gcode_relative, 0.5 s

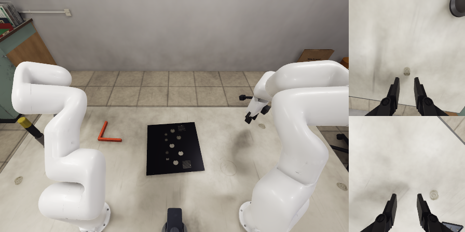R 528 -424 99, -1 0 -100, 59 -81 -1, 40. L 577 629 68, 0 0 -100, -22 98 0, 29. Camera -82 0 806, 66 0 -75, 0 -100 0

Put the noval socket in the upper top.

T1 G91 G1 X16.5 Y-87.0 Z-16.7 A0.3 B-0.4 C7.1 S42.8
T2 G91 G1 X-0.1 Y0.1 Z0.0
